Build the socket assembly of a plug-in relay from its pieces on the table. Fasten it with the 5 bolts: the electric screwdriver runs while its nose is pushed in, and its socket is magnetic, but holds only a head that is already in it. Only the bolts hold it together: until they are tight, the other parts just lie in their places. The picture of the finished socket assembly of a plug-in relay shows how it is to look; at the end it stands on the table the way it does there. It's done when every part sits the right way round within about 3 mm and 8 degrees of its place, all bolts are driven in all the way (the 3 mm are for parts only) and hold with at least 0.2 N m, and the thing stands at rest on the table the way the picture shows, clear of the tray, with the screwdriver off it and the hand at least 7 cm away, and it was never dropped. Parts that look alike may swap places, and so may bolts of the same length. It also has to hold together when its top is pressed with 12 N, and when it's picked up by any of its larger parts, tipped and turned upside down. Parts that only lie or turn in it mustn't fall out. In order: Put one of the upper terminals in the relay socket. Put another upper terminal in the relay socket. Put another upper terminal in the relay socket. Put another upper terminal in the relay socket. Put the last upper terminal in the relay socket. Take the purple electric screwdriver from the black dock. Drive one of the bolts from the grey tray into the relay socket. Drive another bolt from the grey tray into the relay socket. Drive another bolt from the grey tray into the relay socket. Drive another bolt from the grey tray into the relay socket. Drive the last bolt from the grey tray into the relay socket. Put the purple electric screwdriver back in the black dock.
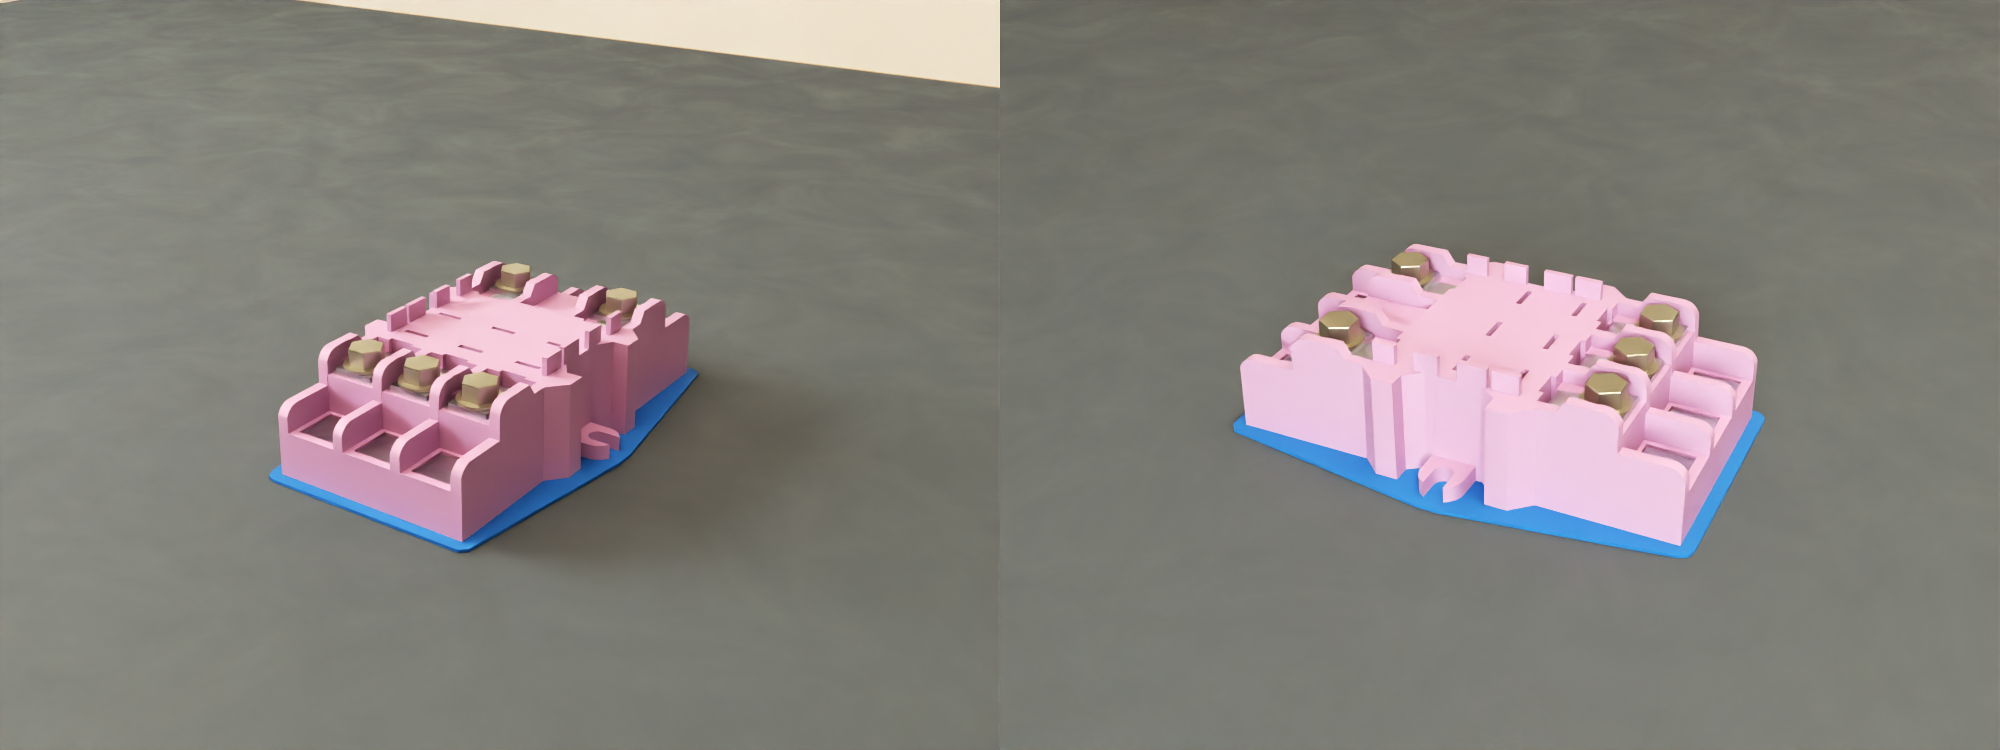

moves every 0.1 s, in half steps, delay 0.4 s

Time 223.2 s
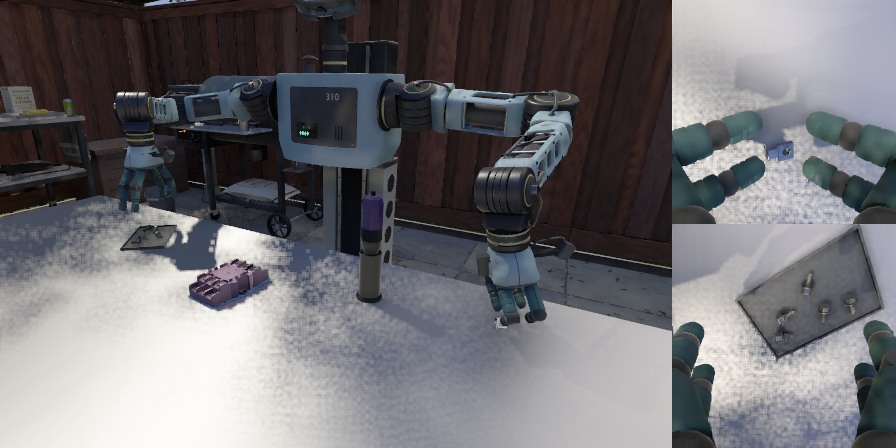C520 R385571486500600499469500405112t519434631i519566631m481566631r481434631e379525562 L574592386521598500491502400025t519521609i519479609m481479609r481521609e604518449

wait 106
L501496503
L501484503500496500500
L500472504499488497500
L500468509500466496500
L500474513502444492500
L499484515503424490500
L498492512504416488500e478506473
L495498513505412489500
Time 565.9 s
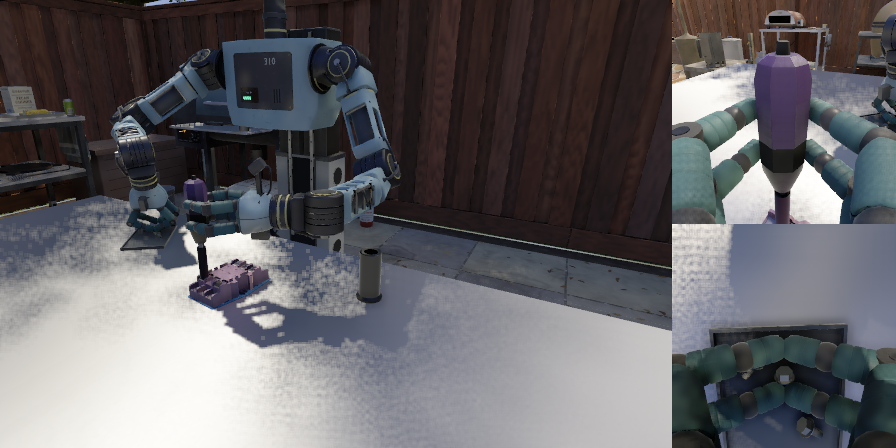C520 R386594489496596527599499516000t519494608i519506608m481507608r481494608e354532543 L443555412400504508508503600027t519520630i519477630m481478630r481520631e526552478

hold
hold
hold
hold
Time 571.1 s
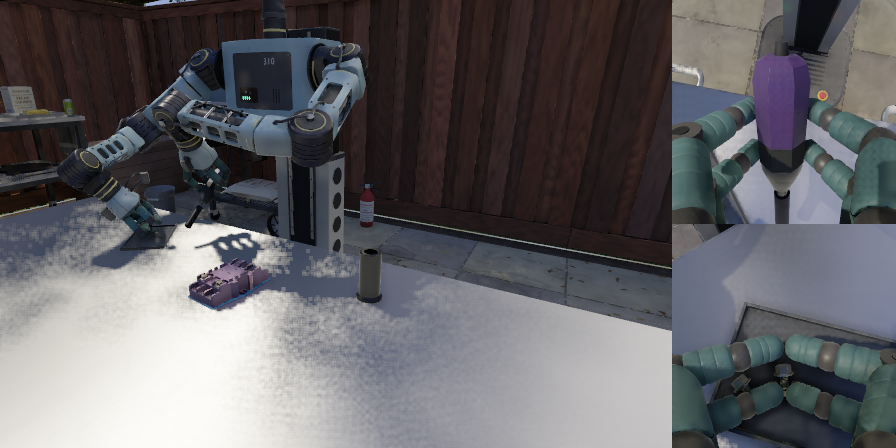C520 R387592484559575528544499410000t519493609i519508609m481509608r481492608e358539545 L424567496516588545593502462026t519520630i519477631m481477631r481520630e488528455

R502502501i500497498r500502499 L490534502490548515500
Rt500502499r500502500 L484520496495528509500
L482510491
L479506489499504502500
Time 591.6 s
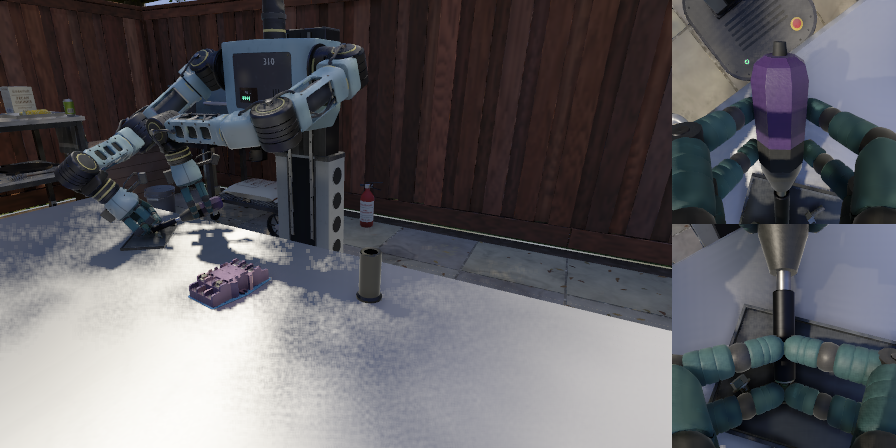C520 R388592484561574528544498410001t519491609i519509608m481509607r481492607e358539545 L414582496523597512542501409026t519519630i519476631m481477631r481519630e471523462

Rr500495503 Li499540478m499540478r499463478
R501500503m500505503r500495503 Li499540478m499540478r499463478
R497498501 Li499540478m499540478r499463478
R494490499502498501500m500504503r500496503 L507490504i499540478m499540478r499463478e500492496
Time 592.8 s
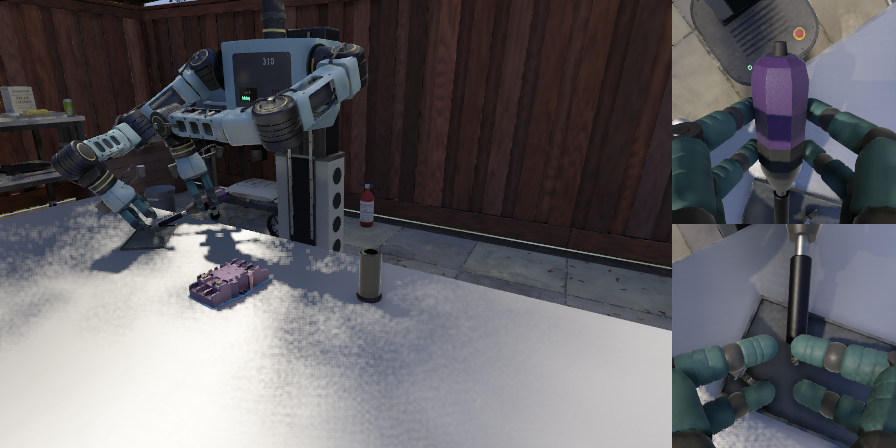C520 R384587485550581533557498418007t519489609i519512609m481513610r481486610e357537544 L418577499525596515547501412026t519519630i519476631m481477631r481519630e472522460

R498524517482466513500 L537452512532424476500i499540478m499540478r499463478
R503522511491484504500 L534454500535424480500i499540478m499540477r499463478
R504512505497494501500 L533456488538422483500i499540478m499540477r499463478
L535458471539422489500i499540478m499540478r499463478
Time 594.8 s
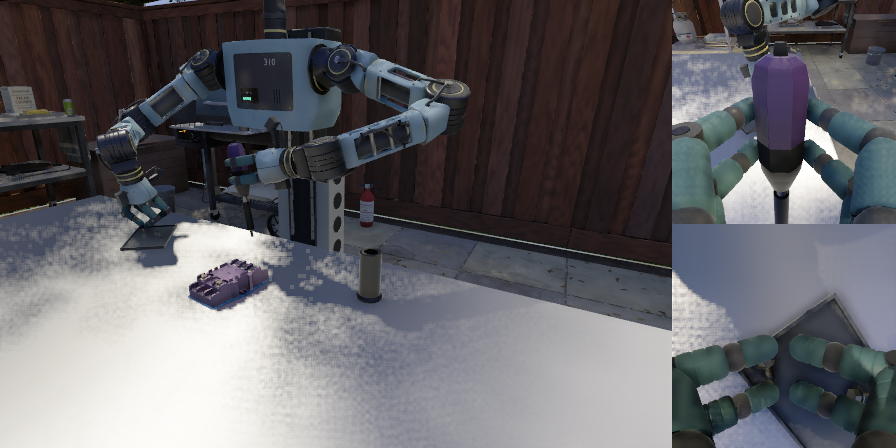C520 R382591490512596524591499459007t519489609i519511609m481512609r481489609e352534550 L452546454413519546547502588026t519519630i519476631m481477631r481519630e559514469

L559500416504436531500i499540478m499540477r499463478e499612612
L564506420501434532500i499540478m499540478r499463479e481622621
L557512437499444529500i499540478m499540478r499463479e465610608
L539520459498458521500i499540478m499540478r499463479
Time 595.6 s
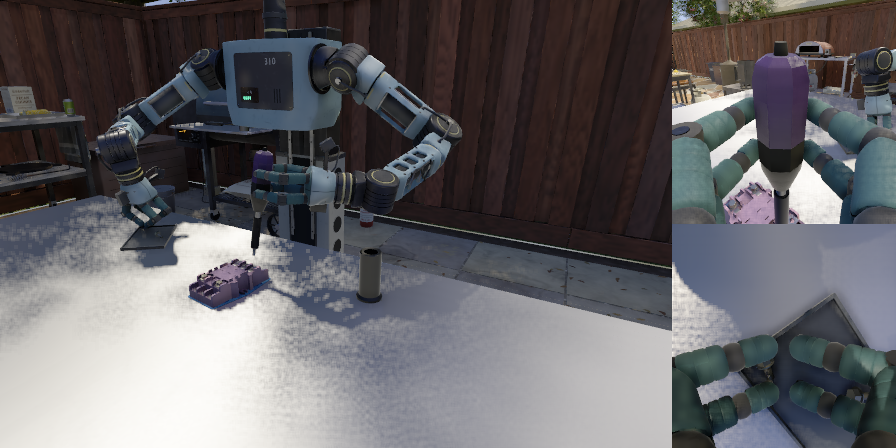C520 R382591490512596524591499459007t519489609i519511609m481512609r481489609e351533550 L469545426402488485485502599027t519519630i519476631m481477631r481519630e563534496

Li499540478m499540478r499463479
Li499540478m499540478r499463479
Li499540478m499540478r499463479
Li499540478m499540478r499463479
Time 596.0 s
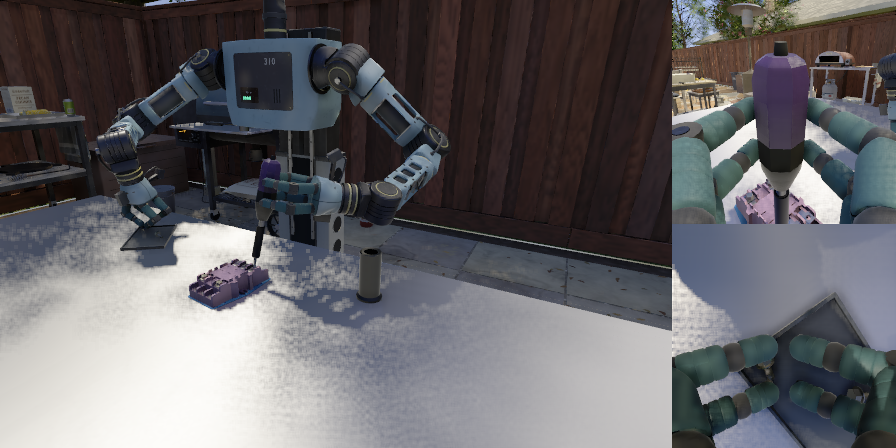C520 R382591490512596524591499459007t519489609i519511609m481512609r481489609e352533550 L471548424404483477477502597027t519519630i519476631m481477631r481519630e558541502

Li499540478m499540478r499463479
Li499540478m499540478r499463479
Li499540478m499540478r499463479
Li499540478m499540478r499463479
Li499540478m499540478r499463479
Li499540478m499540478r499463479
Li499540478m499540478r499463479
Li499540478m499540478r499463479
Li499540478m499540478r499463479
Li499540478m499540478r499463479
Li499540478m499540478r499463479
Li499540478m499540478r499463479
Li499540478m499540478r499463479
Li499540478m499540477r499463479
Li499540478m499540477r499463479
Li499540478m499540477r499463479
Li499540478m499540477r499463479
Li499540478m499540477r499463479
Li499540478m499540477r499463479
Li499540478m499540477r499463479
Li499540478m499540477r499463479
Li499540478m499540477r499463479
Li499540478m499540477r499463479
Li499540478m499540477r499463479
Li499540478m499540477r499463479
Li499540478m499540477r499463479
Li499540478m499540477r499464479
Li499540478m499540477r499464479
Li499540478m499540477r499463479
Li499540478m499540477r499463479
Li499540478m499540477r499463479
Li499540478m499540477r499464479
Li499540478m499540477r499464479
Li499540478m499540477r499464479
Li499540478m499540477r499464479
Li499540478m499540477r499464479
Li499540478m499540477r499464479
Li499540478m499540477r499464479
Li499540478m499540477r499464479
Li499540478m499540477r499464479
Li499540478m499540477r499464479
Li499540478m499540477r499464479
Li499540478m499540477r499464479
Li499540478m499540477r499464479
Li499540477m499540477r499464479
Li499540477m499540477r499464479
Li499540478m499540477r499464479
Li499540478m499540477r499464479
Li499540478m499540477r499464479
Li499540478m499540477r499464479
Li499540478m499540477r499464479
Li499540478m499540477r499464479
Li499540478m499540477r499464479
Li499540478m499540477r499464479
Li499540478m499540477r499464479
Li498540478m499540477r498464479
Li498540478m499540477r498464479
Li498540478m499540477r498464479
Li498540478m498540477r498464479
Li498540478m498540477r498464479
Li498540478m498540477r498464479
Li498540478m498540477r498464479
Li498540478m498540477r498464479
Li498540478m498540477r498464479
Li498540478m498540477r498464479
Li498540478m498540477r498464479
Li498540478m498540477r498464479
Li498540478m498540477r498464479
Li498540478m498540477r498464479
Li498540478m498540477r498464479
Li498540478m498540477r498464479
Li498540478m498540477r498464479
Li498540478m498540477r498464479
Li498540478m498540477r498464479
Li498540478m498540477r498464479
Li498540478m498540477r498464479
Li498540478m498540477r498464479
Li498540478m498540477r498464479
Li498540477m498540476r498464479
Li498540477m498540476r498464479
Li498540478m498540477r498464479
Li498540478m498540477r498464479
Li498540478m498540477r498464479
Li498540478m498540477r498464479
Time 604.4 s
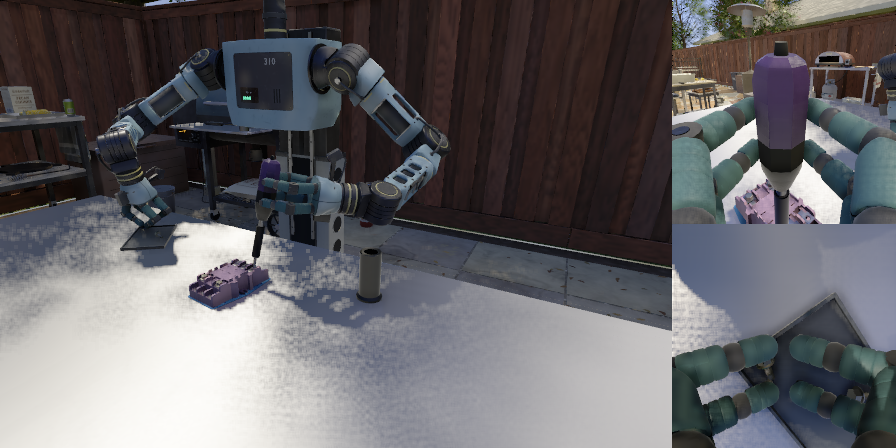C520 R382591490512596524591499459007t519489609i519511609m481512609r481489609e351533550 L471548424404483477477502597026t519520630i519477631m481477631r481520630e558542502

Li498540478m498540477r498464479
Li498540478m498540477r498464479
Li498540478m498540477r498464479
Li498540478m498540477r498464479
Li498540478m498540477r498464479
Li498540478m498540477r498464479
Li498540478m498540477r498464479
Li498540478m498540477r498464479
Li498540478m498540477r498464479
Li498540478m498540477r498464479
Li498540478m498540477r498464479
Li498540478m498540477r498464479
Li498540478m498540477r498464479
Li498540478m498540477r498464479
Li498540478m498540477r498464479
Li498540478m498540477r498464479
Li498540478m498540477r498464479
Li498540478m498540477r498464479
L498498504i498540478m498540477r498464479
L497502505i498540478m498540477r498464480
L497508505i498540478m498540477r498464480e489512508
L499510506i498540478m498540477r498464479
L497510505i498539478m498540477r498463479e484518510
L498506504t501476490i498539478m498540477r498463479
L501504503i498540478m498540477r498463479e485516508
L501502503i498540478m498540477r498463479
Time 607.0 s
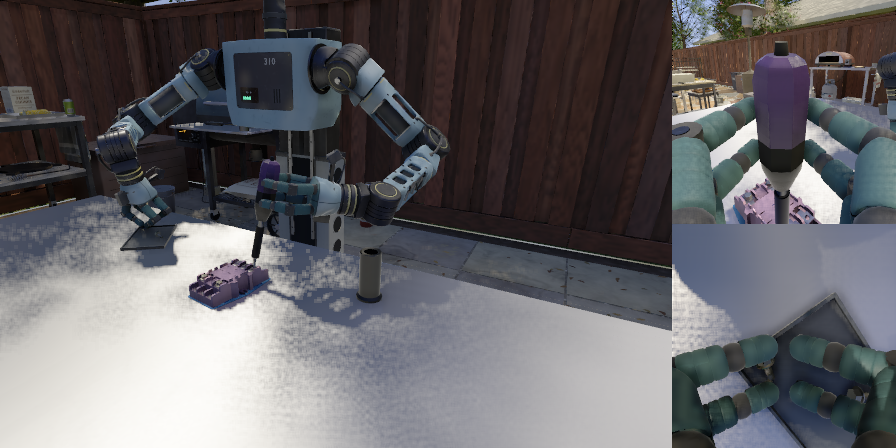C520 R382591490512596524591499459007t519489609i519511609m481512609r481489609e351533550 L471549424404483478477502597026t519520630i519477631m481477631r481520630e558542503

Lt500476490i498540478m498539477r498463479e486514509
L501500503i498540478m498540477r498463479
L503500504i498540478m498540477r498463479e488512510
Li498539478m498540477r498463479
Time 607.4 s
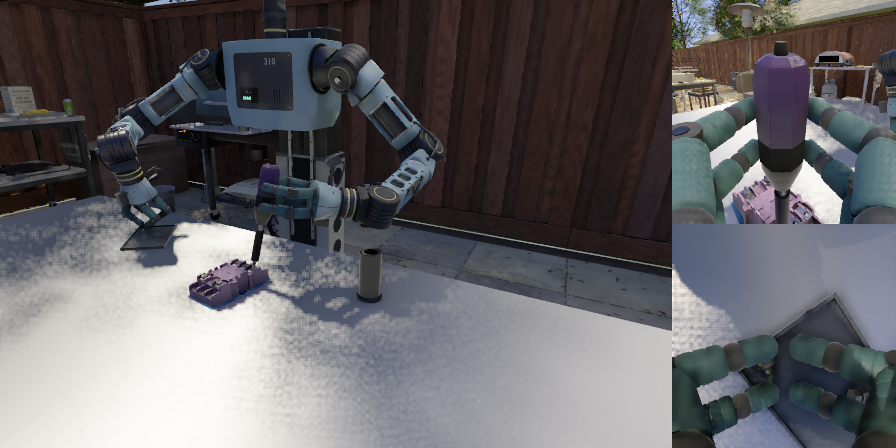C520 R382591490512596524591499459007t519489609i519511609m481512609r481489609e351533550 L470551425404483478477502597027t519520630i519477631m481477631r481520630e555545504

L501500503501500498500i498539478m498540477r498463479e489510508
L493496501504500493500i498539478m498540477r498463479
L483494498505500487500i498539478m498540477r498463479
L473494495507500479500i498539478m498540477r498463479
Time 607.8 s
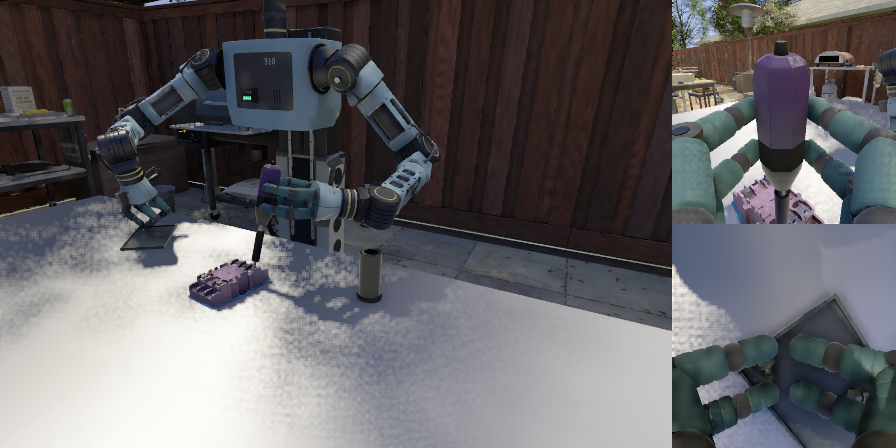C520 R382591490512596524591499459007t519489609i519511609m481512609r481489609e352533550 L471551425404483478477502597026t519520630i519477631m481477631r481520630e553547506

L467492494506500476500i498539478m498539477r498463479
L465492493506500476500i498539478m498539477r498463479
L470492493504500479500i498539478m498539477r498463479
L479494496503498486500i498539478m498539477r498463479
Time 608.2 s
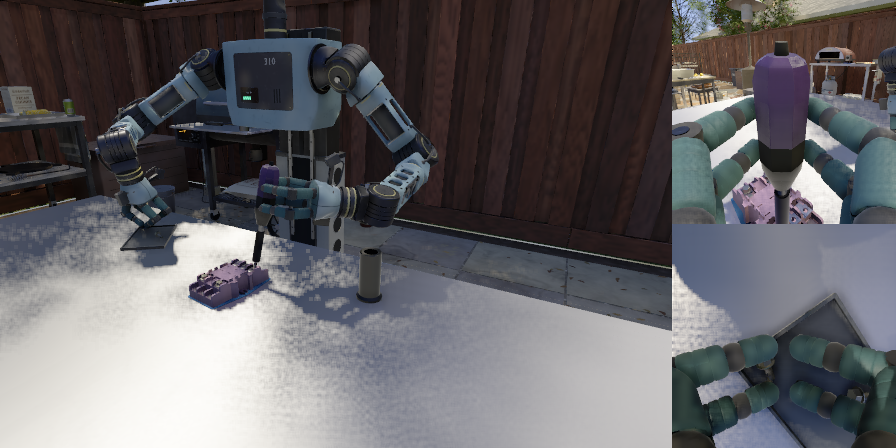C520 R382591490512596524591499459007t519489609i519511609m481512609r481489609e352533550 L470551425404487477477502597026t519520630i519477631m481477631r481520630e553547506

L490496497502498492500i498539478m498539478r498463479
L496498503i498539478m498539478r498463479
L500500504i498539478m498539478r498463479
Li498539478m498539478r498463479
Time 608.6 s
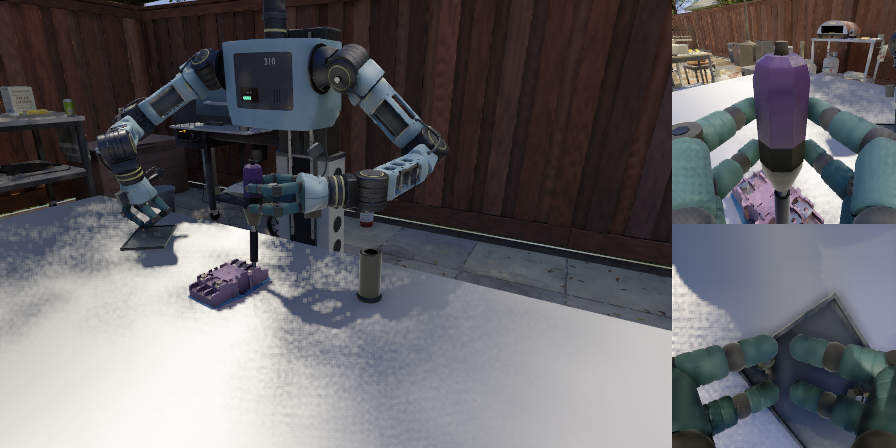C520 R382591490512596524591499459007t519489609i519511609m481512609r481489609e352533550 L464550423403501477477502597027t519520630i519477631m481477630r481520630e557542500

Li498539478m498539478r498463479
Li498539478m498539478r498463479
Li498539478m498539478r498463479
Li498539478m499539478r498463479
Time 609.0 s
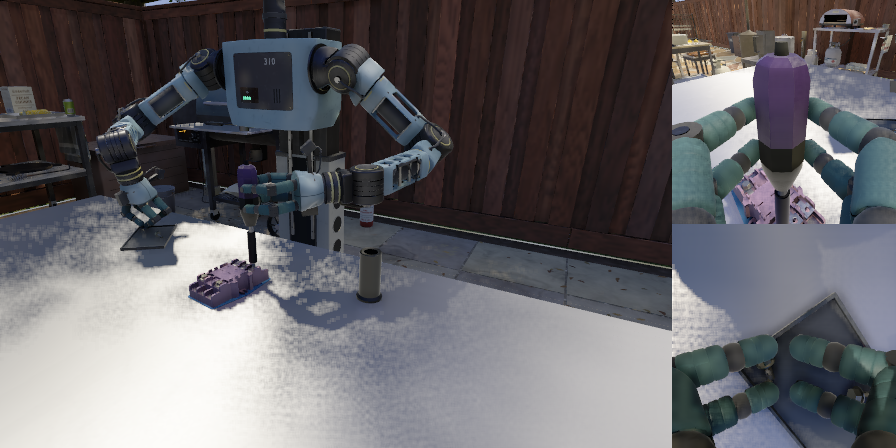C520 R382591490512596524591499459007t519489609i519511609m481512609r481489609e351533550 L463551423403505476477501597027t519520630i519477631m481477630r481520630e559540498

Li499539478m499539478r499463479
Li499539478m499539478r499463479
Li499539478m499539478r499463479
Li499539478m499539478r499463479
Li499539478m499539478r499463479
Li499539478m499539478r499463479
Li499539478m499539478r499463479
Li499539478m499539478r499463479
Li499539478m499539478r499463479
Li499539478m499539478r499463479
Li499539478m499539478r499463479
Li499539478m499539478r499463479
Li499539478m499539478r499463479
Li499539478m499539477r499463478
Li499539478m499539477r499463478
Li499539478m499539478r499463479
Li499539478m499539478r499463479
Li499539478m499539477r499463478
Li499539478m499539477r499463478
Li499539478m499539477r499463478
Li499539478m499539478r499463479
Li499539478m499539478r499463479
Li499539478m499539477r499463478
Li499539478m499539477r499463478
Li499539478m499539477r499463478
Li499539478m499539477r499463478
Li499539478m499539477r499463478
Li499539478m499539477r499463478
Li499539478m499539477r499463478
Li499539478m499539477r499463478
Li499539478m499539477r499463478
Li499539478m499539477r499463478
Li499539478m499539477r499463478
Li499539478m499539477r499463478
Li499539478m499539477r499463478
Li499539478m499539477r499463478
Li499539478m499539477r499463478
Li499539478m499539477r499463478
Li499539478m499539478r499463478
Li499539478m499539478r499463478
Li499539478r499463478
L499498502i499539478r499463478
L498502499i499539478r499463478
L498504499i499539478m499539478r499463478
L498504499i499539478m499539478r499463478
L497502501i499539478m499539478r499463478
L499504502i499539478m499539478r499463478
L499504502i499539478m499539478r499463478
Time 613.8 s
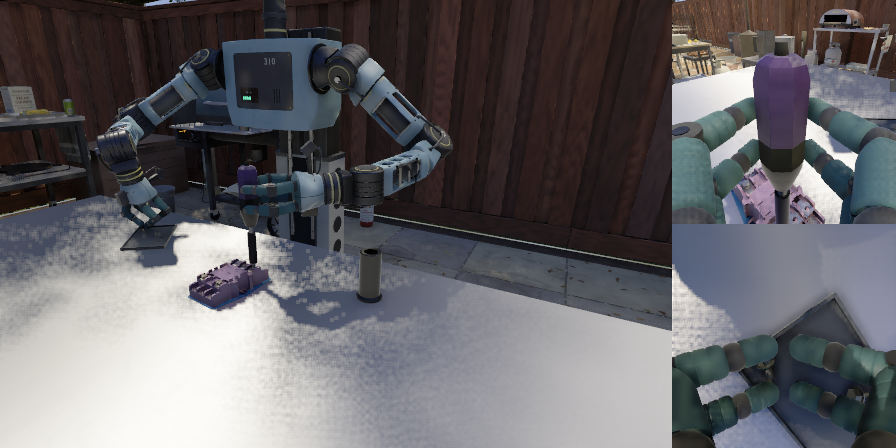C520 R382591490512596524591499459007t519489609i519511609m481512609r481489609e351533550 L463551423403505476477501597027t519520630i519477631m481477630r481520630e558540498

Li499539478m499539478r499463478
Li499539478m499539478r499463478
Li499539478m499539478r499463478
Li499539478m499539478r499463478
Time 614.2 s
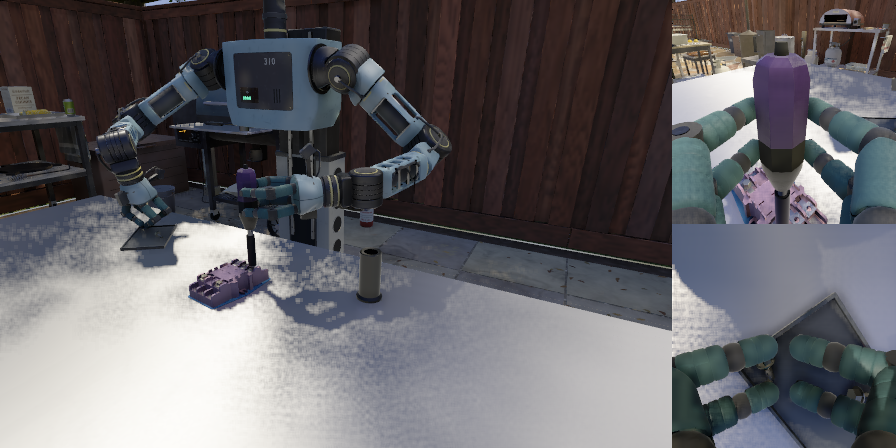C520 R382591490512596524591499459007t519489609i519511609m481512609r481489609e351533550 L462552422403505477477501597027t519520630i519477631m481477630r481520630e558541498

Li499539478m499539478r499463478
Li499539478m499539478r499463478
Li499539478m499539478r499463478
Li499539478m499539478r499463478
Li499539478m499539478r499463478
Li499539478m499539478r499463478
Li499539478m499539478r499463478
Li499539478
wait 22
Lt499475489
hold
hold
hold
hold
hold
hold
hold
hold
hold
hold
L504502502
L506500501
L508500502
L508500502
hold
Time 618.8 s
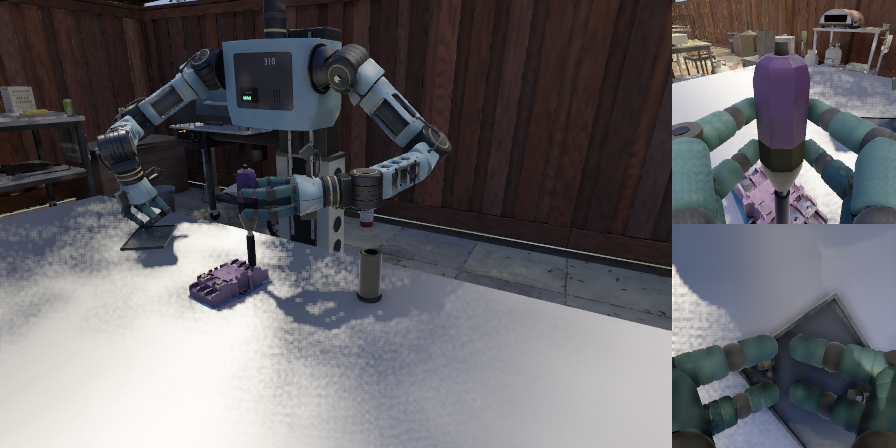C520 R382591490512596524591499459007t519489609i519511609m481512609r481489609e352533550 L462552422403505476477501597027t518520630i519477631m481477630r481520630e557541498

L504500502
L499500502
L497500501
L496500500
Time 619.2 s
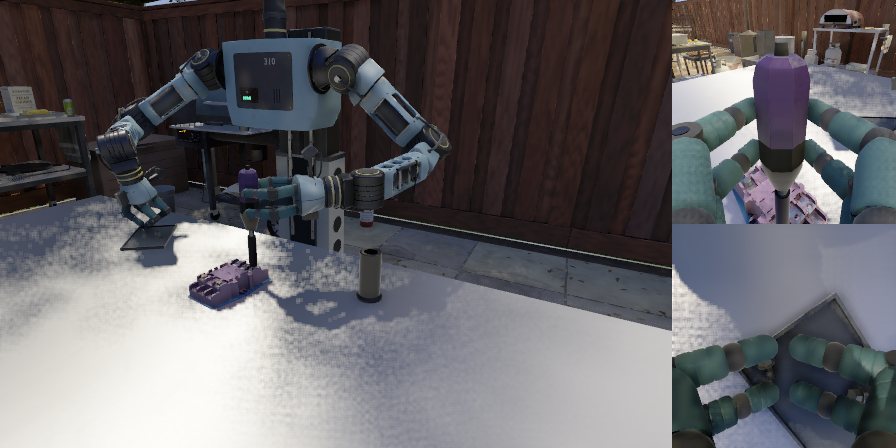C520 R382591490512596524591499459007t519489609i519511609m481512609r481489609e352533550 L463552422403504477477501597026t518520630i519477631m481477630r481520630e558541498

hold
hold
hold
hold
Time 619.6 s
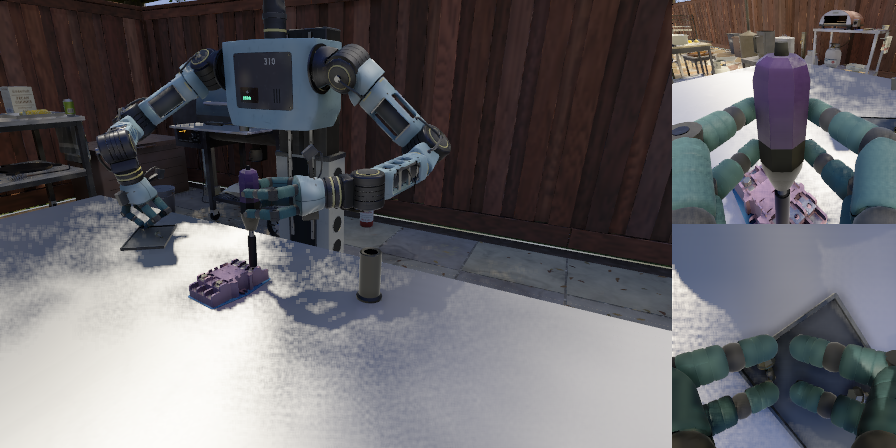C520 R382591490512596524591499459007t519489609i519511609m481512609r481489609e351533550 L463552422403504477477501597026t518520630i519477631m481477630r481520630e557541498

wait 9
Lm499539478
Lm499539478
Lm499539478
Lm499539478
Lm499539478
Li499539479r499462478
Li499539479r499462478
Lm499539478
Lm499539478
Lm499539478
Lm499539478
Lm499539478
Lm499539478
Li499539478m499539478
Li499539478m499539478
Lt501475489i499539479m499539479r499462478
Li499539479m499539479r499462478
Li499539478m499539478r499462477
Li499539478m499539478r499462477
Li499539478m499539478r499462477
Lm499539478
Lm499539478
hold
hold
Lt499475489i499539479m499539479r499462478
Li499539479m499539479r499462478
hold
Li499539479
Li499539479
Li499539479m499539479
Li499539479m499539479
Li499539479m499539479
L499502502i499539479m499539479
L499508502i499539479m499539479
Li499539479m499539479
Li499539479m499539479
Li499539479m499539479
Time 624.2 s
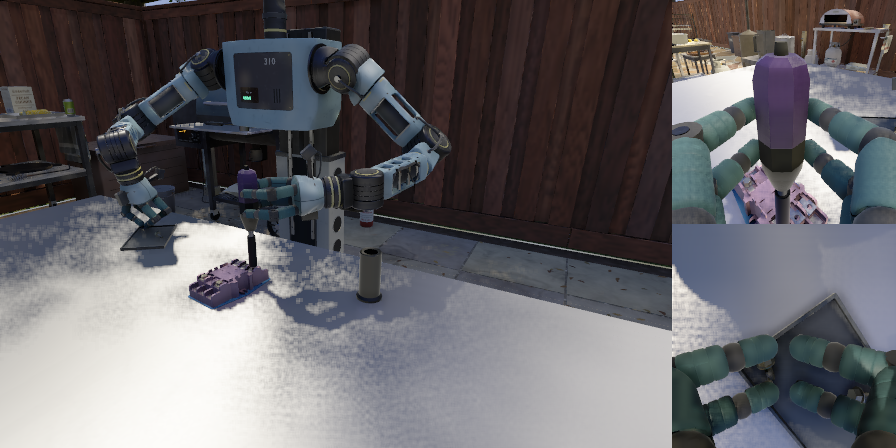C520 R382591490512596524591499459007t519489609i519511609m481512609r481489609e352533550 L463552422403505477477501597027t519520630i519477631m481477631r481520630e557541498

Li499539479m499539479
L502504501i499539479m499539479
Li499539479m499539479
L501504503i499539479m499539479
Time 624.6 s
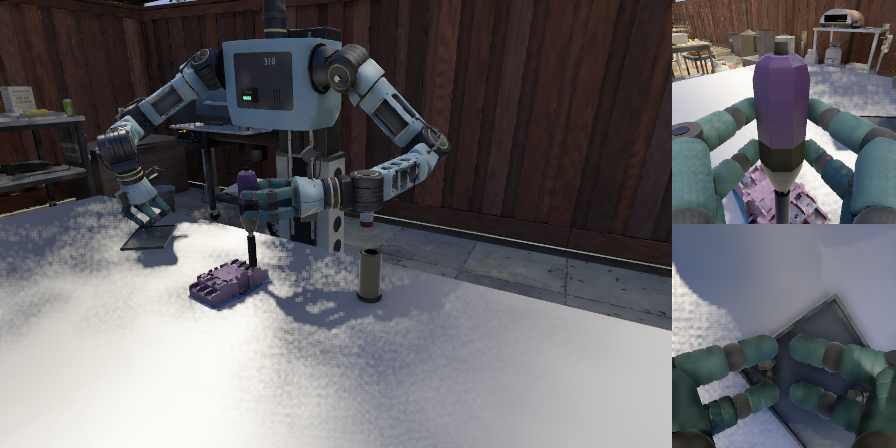C520 R382591490512596524591499459007t519489609i519511609m481512609r481489609e352533550 L463553422403505476477501597027t519520630i519477631m481477631r481520630e557542498

L499504502i499539479m499539479
Li499539479m499539479
L500504500t500475489i499539479m499539479
Li499539479m499539479
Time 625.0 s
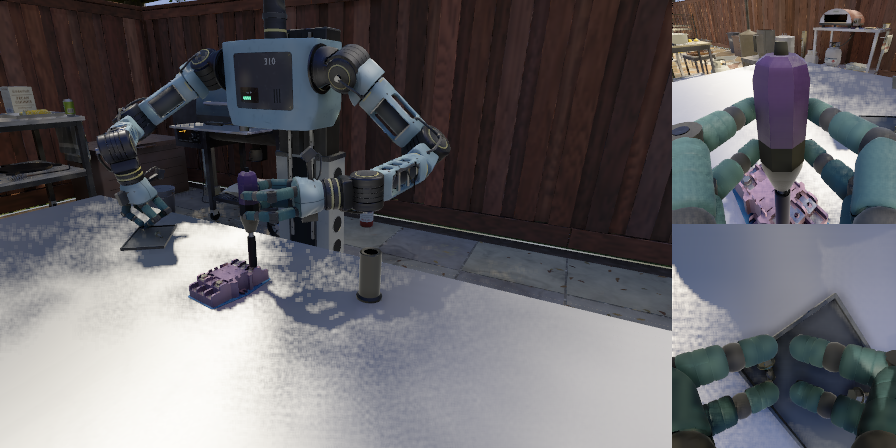C520 R382591490512596524591499459007t519489609i519511609m481512609r481489609e352533550 L463553422403505476477501597027t519520630i519477631m481477631r481520630e557542498

L502506501i499539479m499539479
Li499539479m499539479r499462477
Li499539479m499539479r499462477
Li499539479m499539479
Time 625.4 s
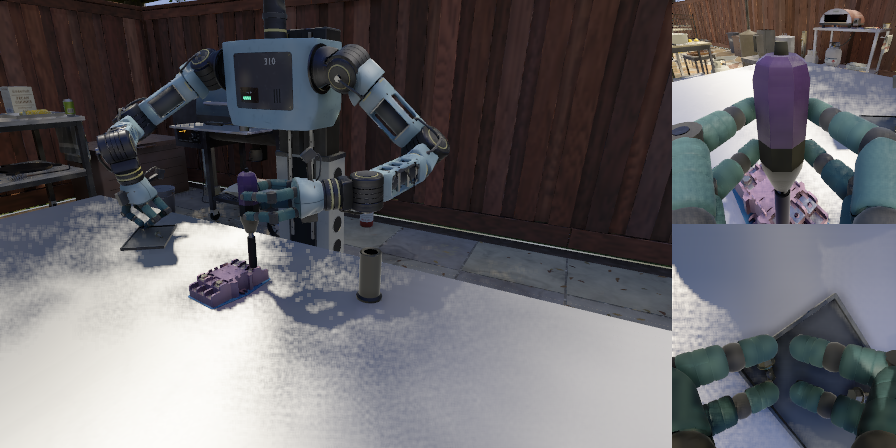C520 R382591490512596524591499459007t519489609i519511609m481512609r481489609e352533550 L463554422403505476477501597027t519520630i519477631m481477631r481520630e557542498

L499504502i499539479m499539479
Li499539479m499539479
L499504502i499539479m499539479
Li499539479m499539479
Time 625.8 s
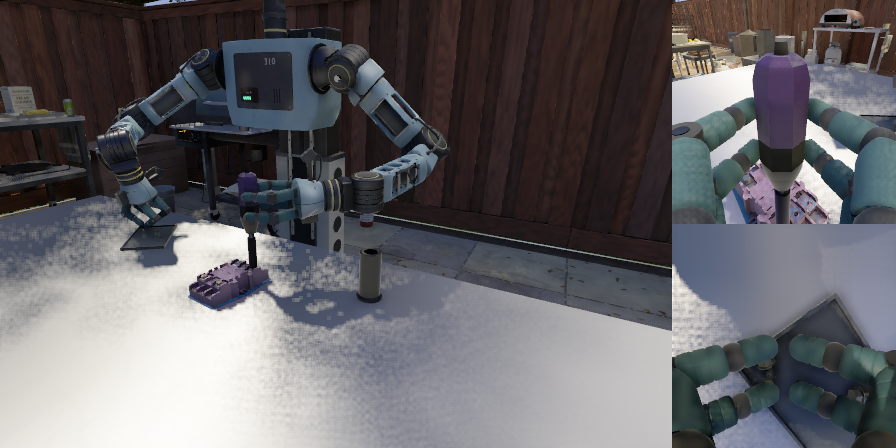C520 R382591490512596524591499459007t519489609i519511609m481512609r481489609e352533550 L463554422403504477477501597027t519520630i519477631m481477631r481520630e557542498

L500506500i499539479m499539479
Li499539479m499539479
Li499539479m499539479
Li499539479m499539479
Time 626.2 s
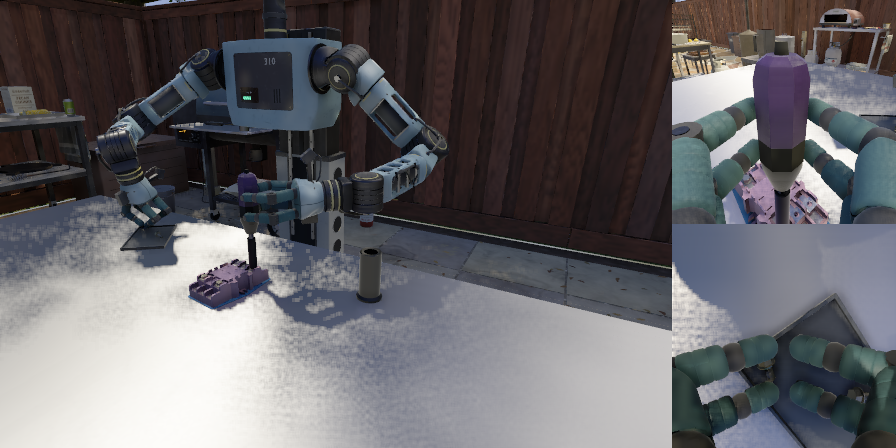C520 R382591490512596524591499459007t519489609i519511609m481512609r481489609e352533550 L463554422403505476477501597027t519520630i519477631m481477631r481520630e557542498

Li499539479m499539479
L502504501i499539479m499539479r499462477
Li499539479m499539479r499462477
L502506501i499538479m499538479r499462477
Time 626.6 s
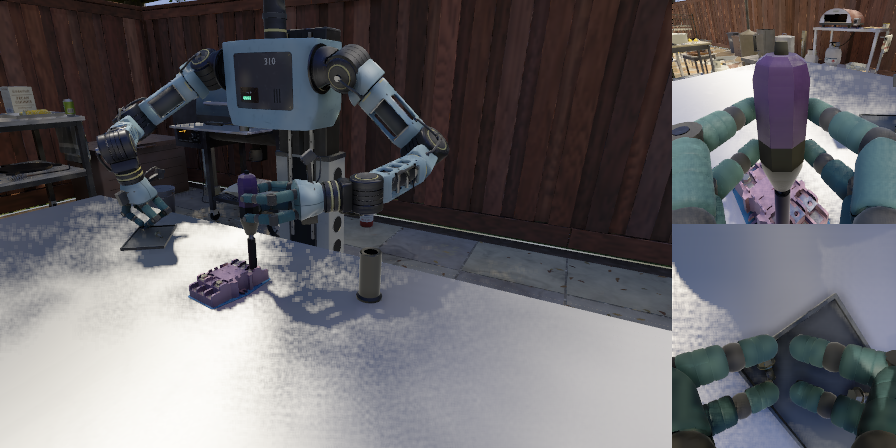C520 R382591490512596524591499459007t519489609i519511609m481512609r481489609e352533550 L463555422403505477477501597027t519520630i519477631m481477631r481520630e556542498

Lt500474488i499538480m499537480r499461476
Li499538480m499538480r499461477
Li499538480m499538480r499461477
Li499538479m499538479r499461476
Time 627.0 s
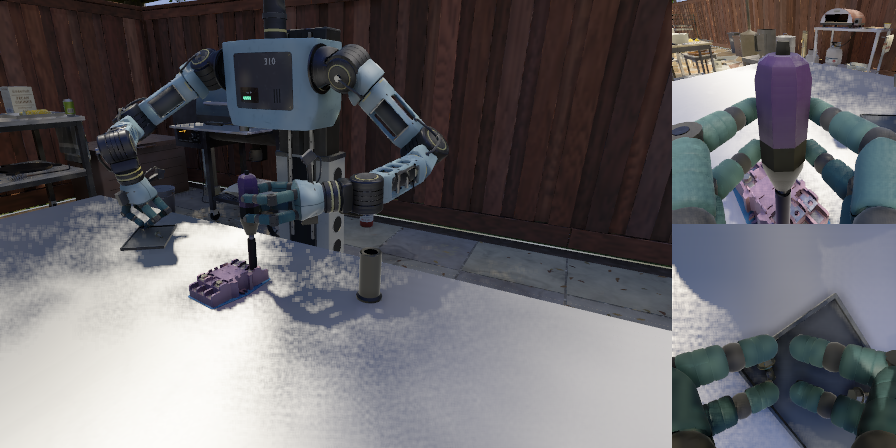C520 R382591490512596524591499459007t519489609i519511609m481512609r481489609e352533550 L463555422403505476476501597027t519521631i519477630m481478630r481521631e556542499

L499504502i499538479m499538479r499461476
Li499538479m499538479r499461476
Li499538479m499538479r499462476
Li499538480r499462477
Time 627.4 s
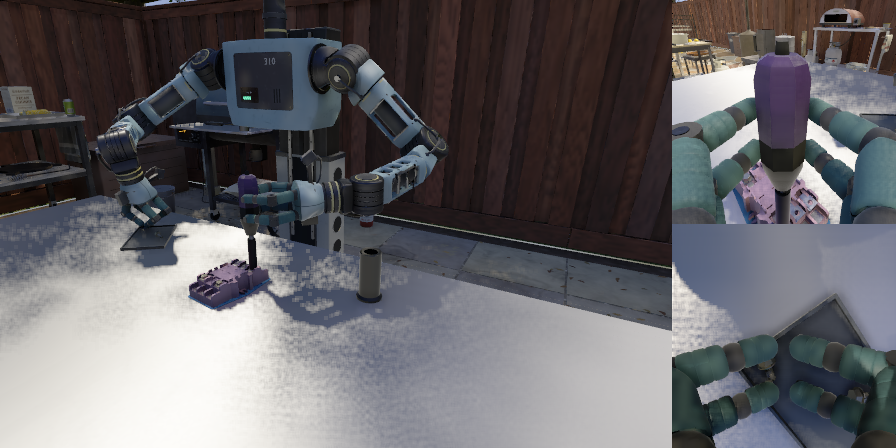C520 R382591490512596524591499459007t519489609i519511609m481512609r481489609e352533550 L463555422403504476477501597027t519520630i519477631m481478630r481520631e556543499

Li499538480r499462477
Li499538480r499462477
Li499538480r499462477
Li499538480m499538480r499462477e389596558
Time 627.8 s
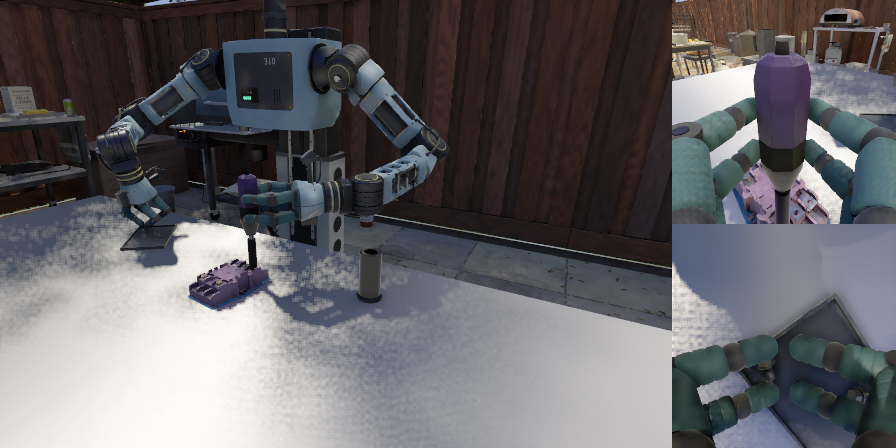C520 R382591490512596524591499459007t519489609i519511609m481512609r481489609e352533550 L463555422403504476477502597027t519520630i519477630m481478630r481520631e556543499

Li499538480m499538480r499462477
L500510500i499538479m499538479
Li499539479m499538479
Li499538480m499538480
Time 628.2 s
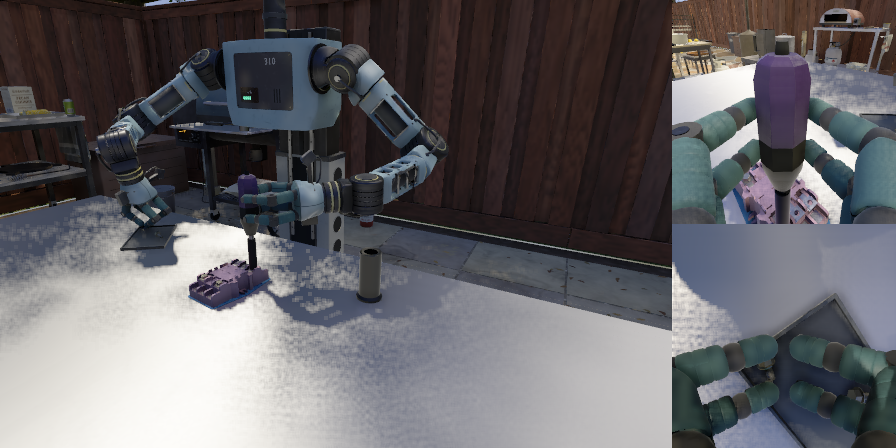C520 R382591490512596524591499459007t519489609i519511609m481512609r481489609e352533550 L463555422403504477477502597027t519520630i519477631m481478630r481520631e556543499

Li499538480m499538480
Li499538480m499538480
Lm499538479r499462476
Lm499538479r499462476
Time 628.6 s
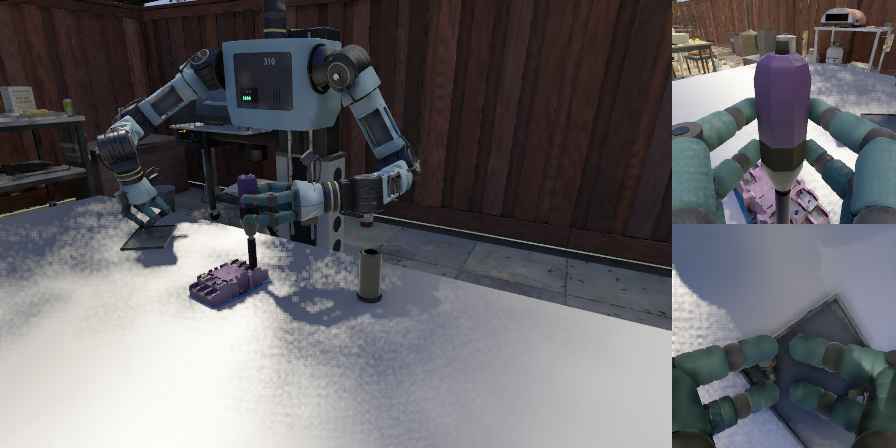C520 R382591490512596524591499459007t519489609i519511609m481512609r481489609e352533550 L463555422403505476476502597027t519520630i519477630m481478630r481520631e543554506

Li499538479m499538479
Li499538479m499538479
Lr499462477
Lr499462477
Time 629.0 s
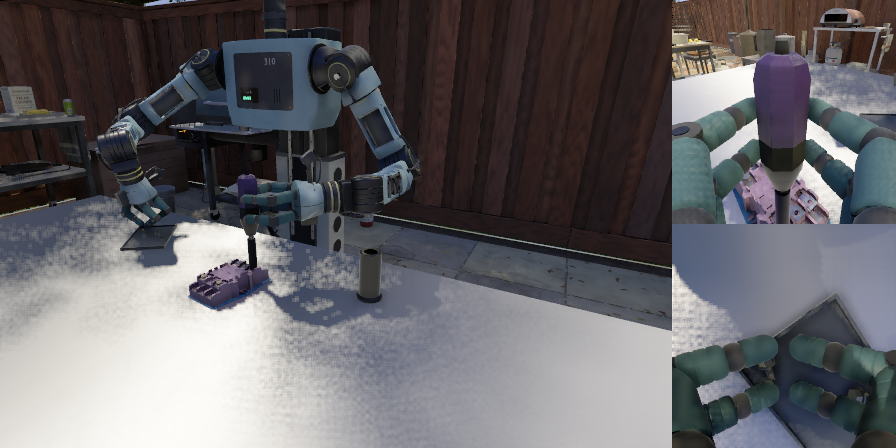C520 R382591490512596524591499459007t519489609i519511609m481512609r481489609e352533550 L463555422403504476476502597027t519520630i519477631m481477630r481520630e542555506

Lr499462477
Lr499462477
Lr499462477
Lm499538480
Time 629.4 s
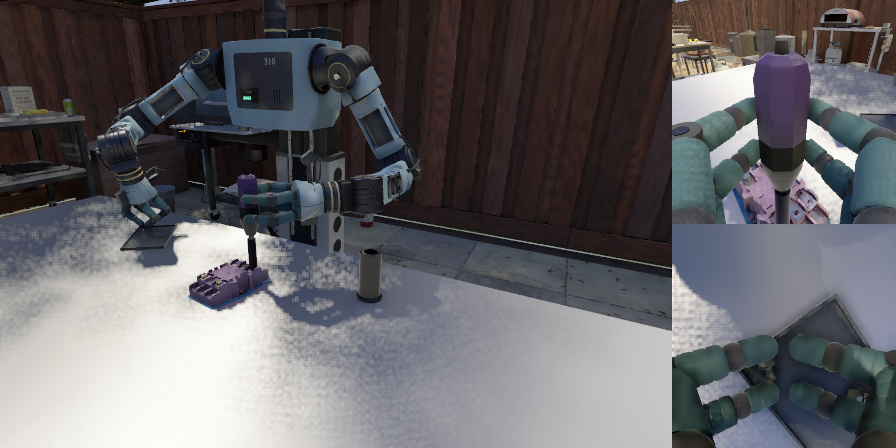C520 R382591490512596524591499459007t519489609i519511609m481512609r481489609e352533550 L463555422403504476476502597027t519520630i519477631m481477630r481520630e542555506

Lm499538480
hold
hold
hold
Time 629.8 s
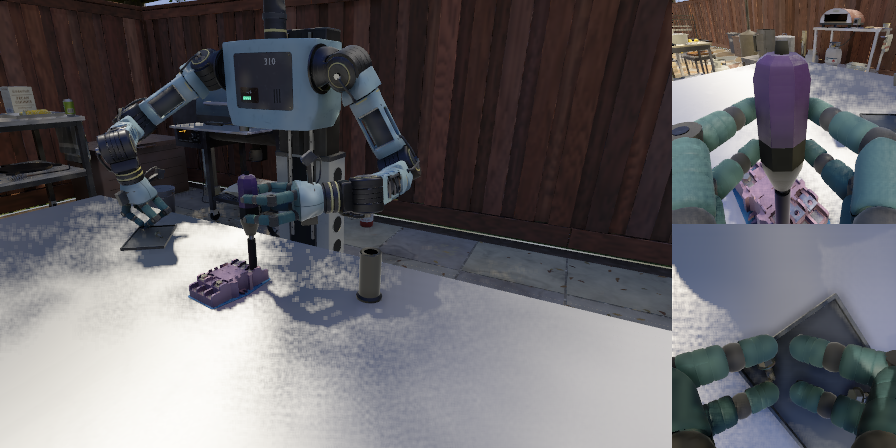C520 R382591490512596524591499459007t519489609i519511609m481512609r481489609e352533550 L463555422403504476476502597027t519520630i519477631m481477630r481520630e542555506

hold
hold
hold
hold
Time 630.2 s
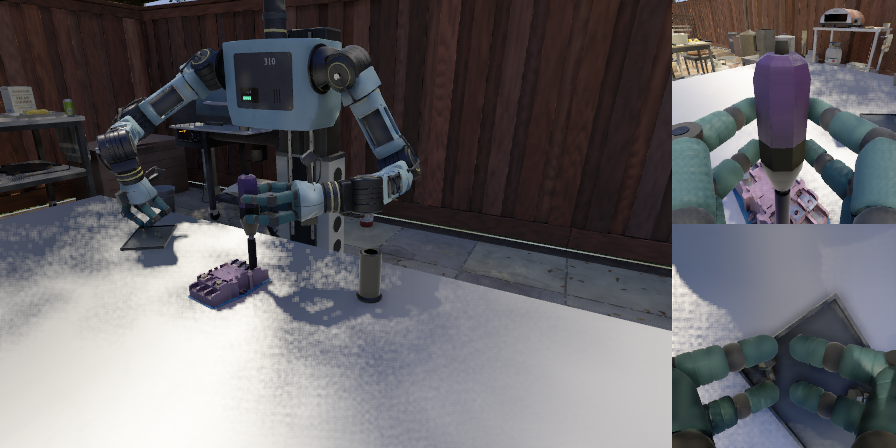C520 R382591490512596524591499459007t519489609i519511609m481512609r481489609e352533550 L463555422403504476476502597027t519520630i519477631m481477630r481520630e542555506

hold
hold
hold
hold
hold
hold
hold
hold
hold
hold
hold
hold
hold
Li499538480r500462476
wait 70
Lt500474488
hold
hold
hold
hold
hold
hold
hold
hold
hold
hold
hold
hold
hold
hold
hold
hold
R499498502500498500500
R495496504500490500500
R489494508500480500500
R485496512500468500500
R483502516500462500500
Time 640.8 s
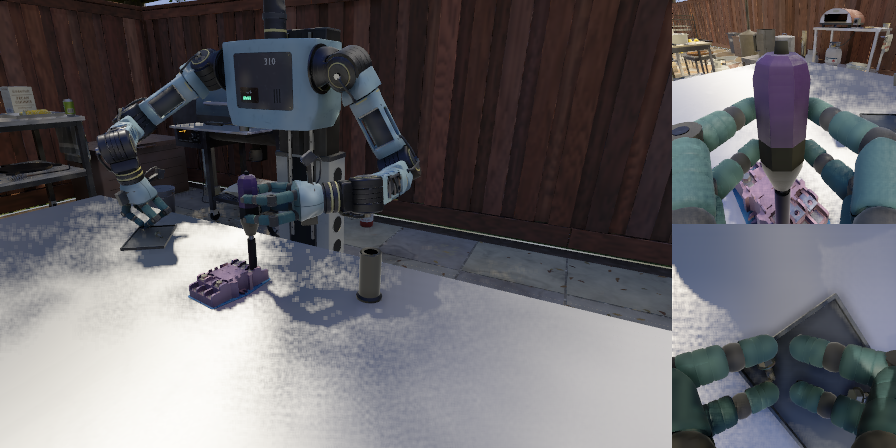C520 R382591490512596524591499459007t519489609i519511609m481512609r481489609e352533550 L463555422403504476476502597027t519520630i519477631m481477631r481520630e542555506

R487512516500468500500
R494520512
R498518508
R498510504500498500500
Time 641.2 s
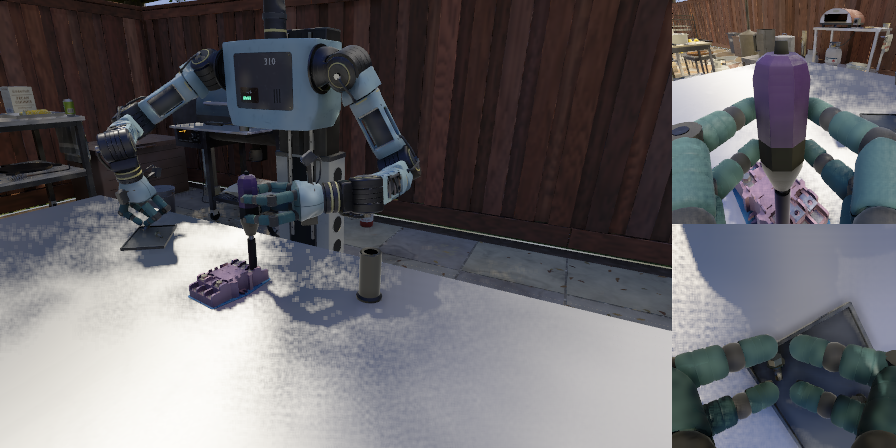C520 R380590491509596525595499468007t519489609i519511609m481512609r481489609e351532550 L463555422403504476476502597027t519520630i519477631m481477631r481520630e542555506

hold
hold
hold
hold
